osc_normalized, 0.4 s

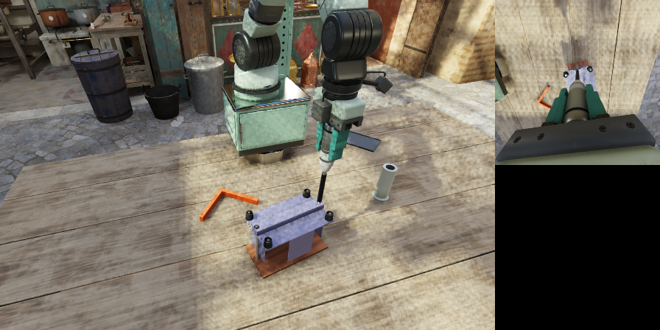R 441 -3 283, 0 -1 -100, 99 14 0, 33. Camera 873 -291 618, -77 20 -60, 27 96 -3

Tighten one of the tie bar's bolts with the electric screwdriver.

[-0.005, -0.001, -0.012, 0.000, 0.000, 0.000, 0.51]
